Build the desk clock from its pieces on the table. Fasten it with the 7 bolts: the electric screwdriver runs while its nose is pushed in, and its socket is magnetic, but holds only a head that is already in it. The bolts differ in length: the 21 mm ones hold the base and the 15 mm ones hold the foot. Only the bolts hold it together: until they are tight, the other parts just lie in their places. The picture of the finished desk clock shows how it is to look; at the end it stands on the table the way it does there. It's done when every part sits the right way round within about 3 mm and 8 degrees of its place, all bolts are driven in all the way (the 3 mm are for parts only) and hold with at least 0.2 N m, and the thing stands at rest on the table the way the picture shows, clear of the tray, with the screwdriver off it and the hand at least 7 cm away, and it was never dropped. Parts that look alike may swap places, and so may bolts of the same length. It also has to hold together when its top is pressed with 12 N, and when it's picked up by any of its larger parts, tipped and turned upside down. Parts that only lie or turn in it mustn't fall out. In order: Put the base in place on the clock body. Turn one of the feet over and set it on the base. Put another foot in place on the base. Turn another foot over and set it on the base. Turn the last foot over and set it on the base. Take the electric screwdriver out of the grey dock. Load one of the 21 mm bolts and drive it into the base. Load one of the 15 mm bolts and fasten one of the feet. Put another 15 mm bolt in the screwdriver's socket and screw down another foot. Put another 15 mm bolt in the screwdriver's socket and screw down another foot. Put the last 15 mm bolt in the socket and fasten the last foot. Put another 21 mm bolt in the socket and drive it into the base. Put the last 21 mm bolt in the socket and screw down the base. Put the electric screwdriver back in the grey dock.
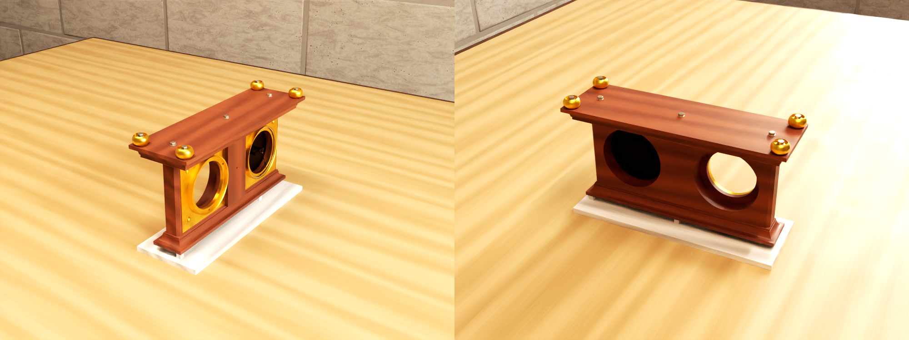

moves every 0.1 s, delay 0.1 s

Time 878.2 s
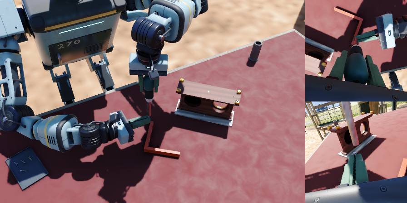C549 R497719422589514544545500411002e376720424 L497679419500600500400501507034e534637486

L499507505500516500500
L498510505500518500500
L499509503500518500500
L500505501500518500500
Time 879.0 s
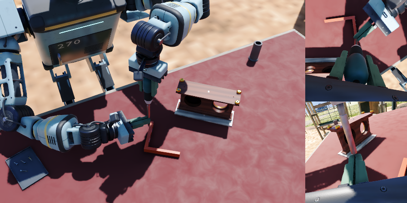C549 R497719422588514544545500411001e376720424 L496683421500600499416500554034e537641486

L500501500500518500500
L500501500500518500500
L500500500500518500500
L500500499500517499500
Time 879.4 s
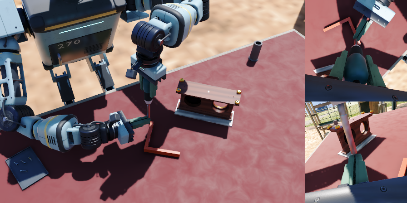C549 R497719422588514544545500411002e376720424 L496683421500600500434500575034e537643486

L500500500500517499500
L502501500500518500500
L502500501500518500500
L501500501500517499500
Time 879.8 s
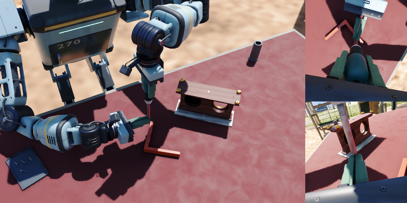C549 R497719422589514544545500411001e376720424 L497683421499600500457500590034e537644485

L500500502499517499500
L499500501500518499500
L499500501500518499500
L499500501500518499500
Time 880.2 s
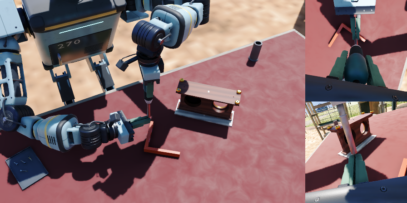C549 R497719422588514544545500411001e376720424 L496683422500600500483500599034e537646485

L500500500500518500500
L500499498501518500500
L501500499500517500500
L501499500500517500500
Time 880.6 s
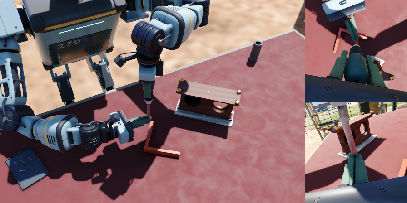C549 R497719422589514544545500411001e376720424 L496683421500600500511500599034e537647484

L501499500500518500500
L500500500500518499500
L500501501499515499500
hold
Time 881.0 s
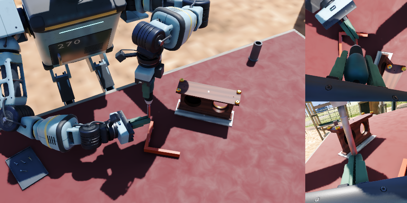C549 R497719422589514544545500411002e376720424 L496684421500600500537500593034e537648484

hold
hold
hold
Le491550483
Re500498499
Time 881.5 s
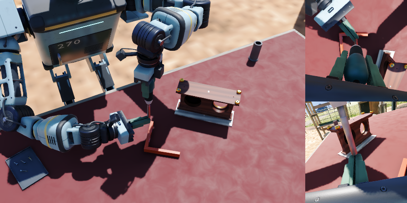C549 R497719422589514544545500411001e376720424 L497684422499600500540501592034e537649484

Le495526492
L501496501499500500500
hold
hold
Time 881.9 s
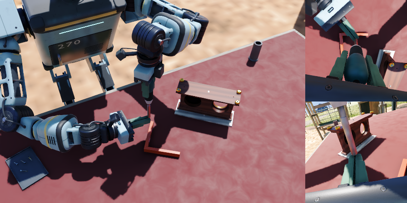C549 R497719422588514544545500411001e376720423 L497684422500600500540501592034e535662480

hold
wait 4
L501500500
hold
hold
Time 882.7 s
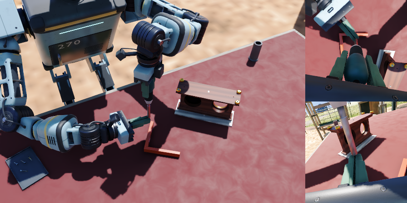C549 R497719422589514544545500411001e376720423 L497684422499600499540501592034e535662480

L500499500
hold
hold
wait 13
R500500500500500500514
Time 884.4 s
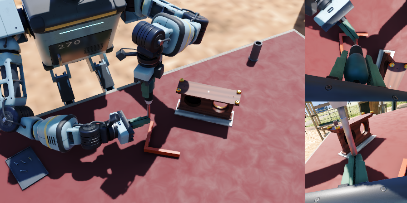C549 R497719422589514544545500411001e376720423 L497684422499600499540501592034e535662480

R500500500500500500512
hold
hold
R499500500
R495499498 L500494500
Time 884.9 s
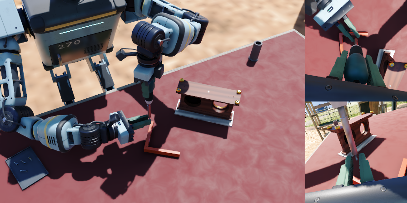C549 R497719422589514544545500411013e376720423 L497684422500600499540500592034e535662480

R490498496 L500488501500499500500e499489500
R483498493496499501500 L502481504500495500500e502482504
R477498491490498502496 L507476509500490500500e506477509
R473500490482496503500e477486488 L513474515500483500500e511477515
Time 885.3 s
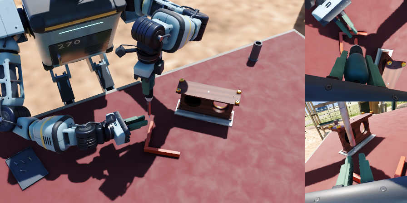C549 R493718420588515544545498411013e372719422 L497679422500600500537500593034e536658481

R472503490475494504500 L517476521500477500500e516476522
R471505491471492506500 L520480526500474500500e519474529
R471501491469490506500 L522480527500472500500e519467536
R472505493470488507500 L522486527501472500500e517469539
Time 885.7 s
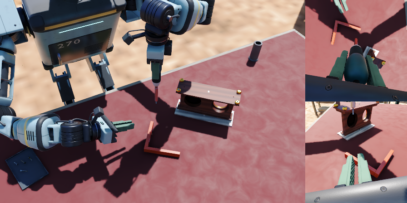C549 R480719415583536542553471420008e363711417 L504669431500600499506501600034e542646490

R472504491470486507500 L523486528500472500500e515470541
R471504491472484507500 L523488528500472500500e513477540
R470504492473483508500 L523489529500471500500
R470503492474481509500 L523491529500471500500
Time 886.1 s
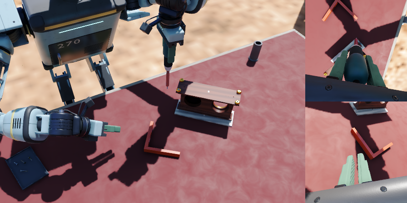C549 R468721411570561536570447452008e356701412 L514664443500600499463501593034e549634508

R471502492475480509500 L522494528500472500500e511500531
R470503492477479510500 L520500525500474500500
R469503492479479511500 L517505522500477500500
R468502491480477511500 L512513514501483500500
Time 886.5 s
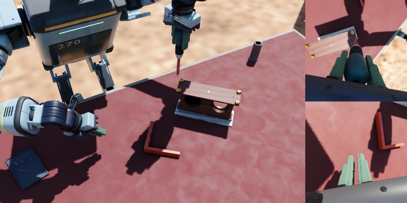C549 R454723408551582526585447497008e352693409 L524662456500600499428501569034e554634521

R467503491481476511500 L507519508501490500500
R466503491483476512500 L502517503
R464502490485477513500 L501510501
R462501490487477513500 L500505500500500500500
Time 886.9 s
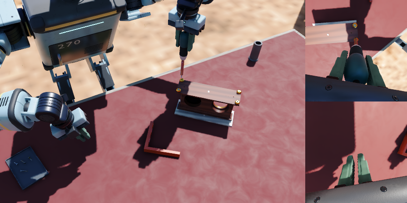C549 R440724404529594515585467541008e349686407 L527669460500600500417501556034e557639527

R461502489489478513500
R459503489491479513500
R455504489493482511500e478489505
R452505488496488507500
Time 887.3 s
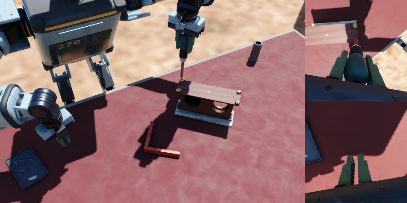C549 R422725399507600504569492572008e343681408 L527670460500600500417500555034e557639527

R451507488499495504500
R454511490500498502500
R462513492
R473517494
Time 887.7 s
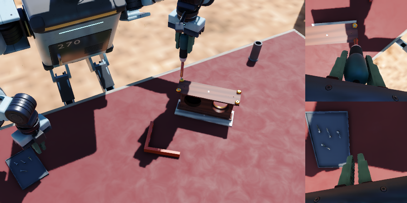C549 R402728393500600500561500579008e328679414 L527670460500600500417500556034e557639527

R484520496
R493517499
R498512500
R500506500
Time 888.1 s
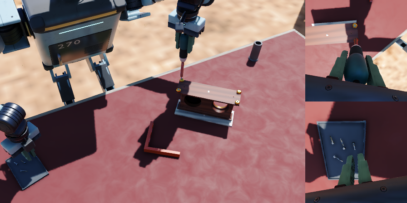C549 R393736392500600500561500579008e321680418 L527670460500600500417500556034e557639527

hold
hold
hold
R500500500
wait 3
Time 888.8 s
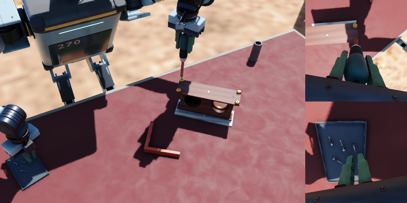C549 R393737392500600500561500579008e321681418 L527670460500600500417501556034e557639527

hold
hold
hold
hold
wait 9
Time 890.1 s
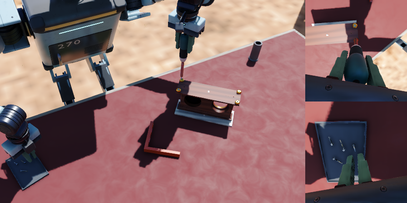C549 R393737392500600500561500579008e321681418 L527670460500600500417501556034e557639527

hold
hold
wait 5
L501501503
L502504506
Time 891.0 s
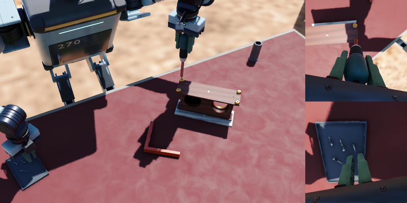C549 R393737392500600500561500579008e321681418 L527670460500600500417501556034e557639527

L502505506
L502505505
L501504504
L501502502
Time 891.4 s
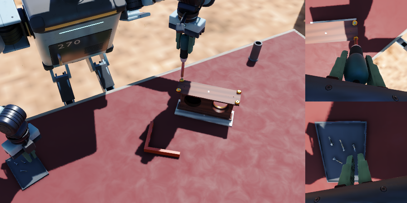C549 R393737392500600500561500579008e321681418 L528673463500600500417501556034e558641529

L500501501
hold
L499500500
L499501499
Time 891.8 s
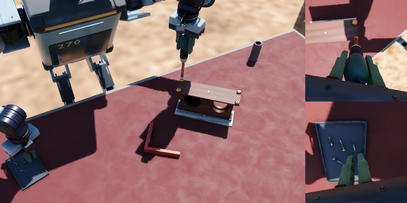C549 R393737392500600500561500579008e321681418 L528673463500600500417501555034e558642530

L499501498
L500501498
L501501499
L502501499
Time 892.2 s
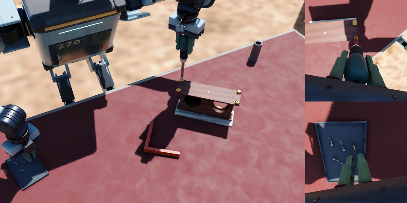C549 R393737392500600500561500579008e321681418 L528673463501600500417500556034e558641529

L502500500
hold
L500500502
hold
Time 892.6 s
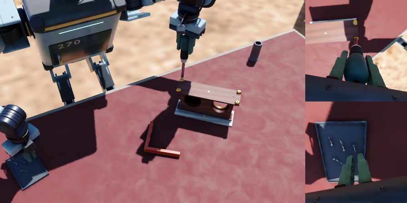C549 R393737392500600500561500579008e321681418 L528673463500600500417500556034e558642530

hold
L499499499
L499500499
hold
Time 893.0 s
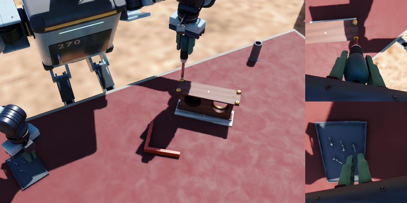C549 R393737392500600500561500579008e321681418 L528674463500600500417500556034e558642530

hold
hold
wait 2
Le506547477
Re500497500
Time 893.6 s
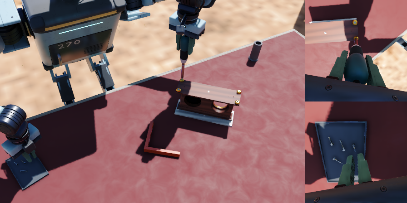C549 R393737392500600500561500579008e321681418 L528674463501600500417501556034e558642530

Le504530486
L500498500
L499504501e500500502
Re500500500 L499504501
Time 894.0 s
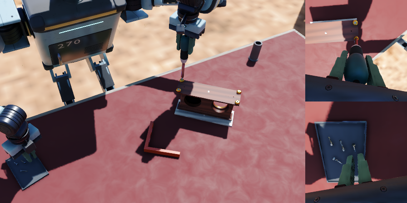C549 R393737392500600500561500579008e321680418 L528674463501600499417501555034e560654524

L500505502
hold
L499502500e500496504
L498499499
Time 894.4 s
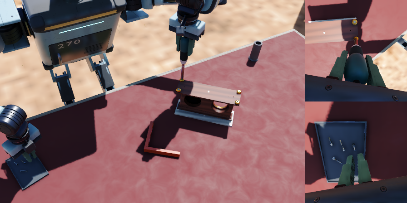C549 R393737392500600500561500579008e321680418 L528676463500600500417500556034e560653526

L499499498e500494502
hold
L501500499e499494503
L502500499
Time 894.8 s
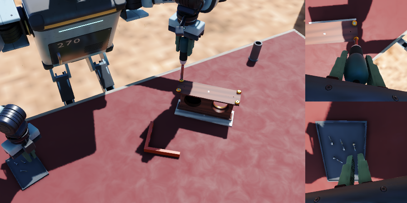C549 R393737392500600500561500579008e321679418 L528676463500600500417500556034e560650526

L502498500e500495504
hold
L501499502e500494506
L500500502
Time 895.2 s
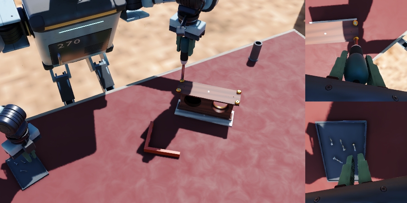C549 R393737392500600500561500579008e321680418 L528676463500600500417500556034e560648527

L499499501e499495504
L498499500
hold
hold
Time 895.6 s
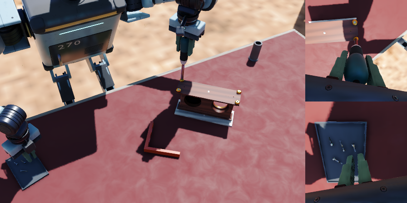C549 R393737392500600500561500579008e321681418 L528675463500600500417500555034e559646529

L500499499
hold
hold
hold
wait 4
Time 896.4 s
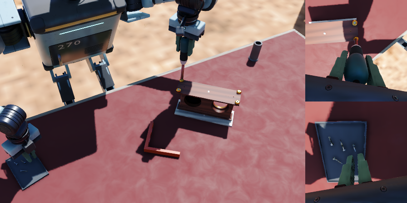C549 R393737392500600500561500579008e321681418 L528675463500600500417501556034e559646528

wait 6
L500500500
L500500501
L501500501
L501500501
L499500501
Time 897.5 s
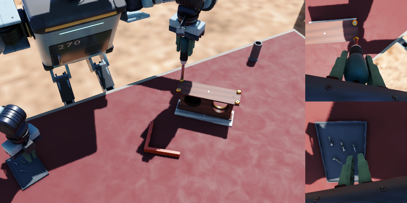C549 R393737392500600500561500579008e321681418 L528676463500600500417501556034e559646529

hold
hold
L499500500
L499500499
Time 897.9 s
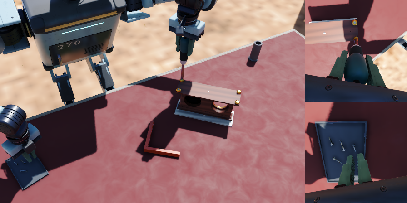C549 R393737392500600500561500579008e321681418 L528676463501600499417501556034e559646529

hold
L501500499
hold
L502499500
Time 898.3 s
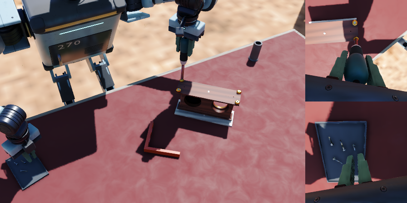C549 R393737392500600500561500579008e321681418 L528676463501600500417500555034e559646528

L501500501
hold
L500500501
L499500500
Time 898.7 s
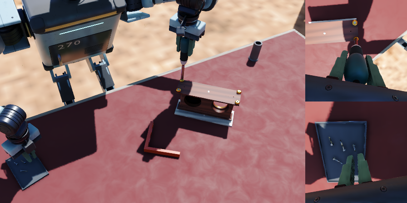C549 R393737392500600500561500579008e321681418 L528676463500600499417500556034e559646529

hold
hold
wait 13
L500502500
L500504500
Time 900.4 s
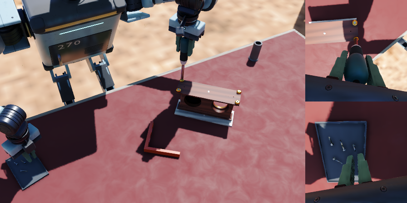C549 R393737392500600500561500579008e321681418 L528676463501600500417501556034e559646529

hold
L501504500
hold
L500504500
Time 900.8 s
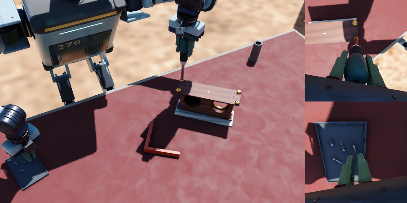C549 R393737392500600500561500579008e321681418 L528676463501600500417501556034e559646529

L500505500
hold
hold
hold
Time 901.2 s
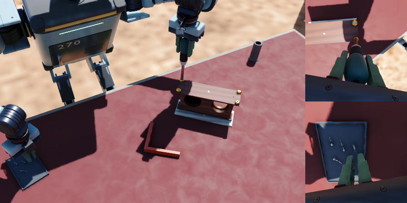C549 R393737392500600500561500579008e321681418 L528677463501600499417501555034e559647529

L500505500
hold
hold
hold
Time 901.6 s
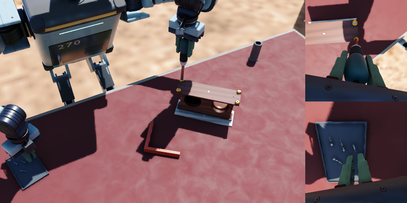C549 R393737392500600500561500579008e321681418 L528677463501600499417501555034e559647529

L501505500
hold
hold
L500505499
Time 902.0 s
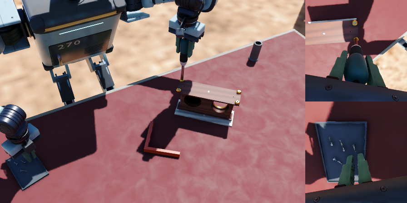C549 R393737392500600500561500579008e321681418 L528677463501600499417501555034e560647529

hold
hold
hold
hold
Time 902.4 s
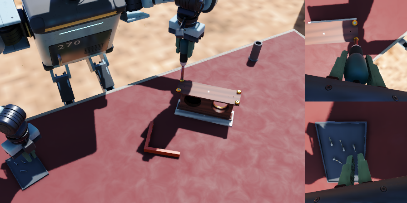C549 R393737392500600500561500579008e321681418 L528677463501600500417501555034e559647529

Le504544481
Re500500500
L502504500e502527491
Re500496501 L501505500
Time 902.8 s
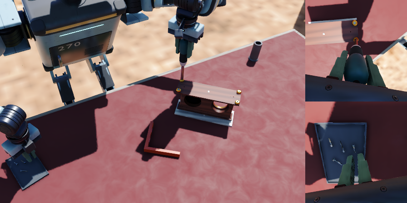C549 R393737392500600501561500579008e321682418 L528677463501600500417501556034e560655524

Le501505500
L500504500
hold
L501504500
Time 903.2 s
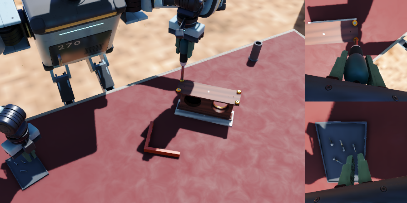C549 R393737392500600500561500579008e321681418 L528678463501600499417501555034e560658524

R500500500
R499502501500501500500
R497504502500502500500
R497505502 L500505500
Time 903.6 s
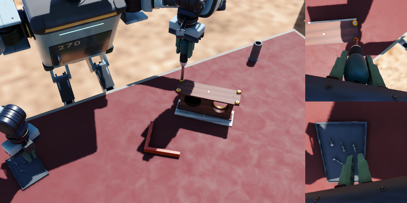C549 R393737392500600500561500579008e321681418 L528678463500600499417501555034e560658524

R497504502500501500500
R497504502500502500500
R498505502
R499505501 L501505500
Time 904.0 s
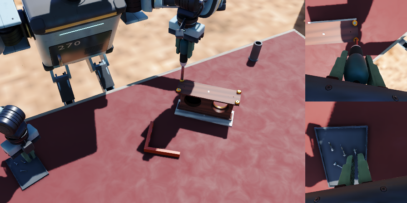C549 R392739393500600500563500577008e319682419 L528678463501600499417501555034e560658524

R500505500
R500506500
R500506500 L500505500
R500505500
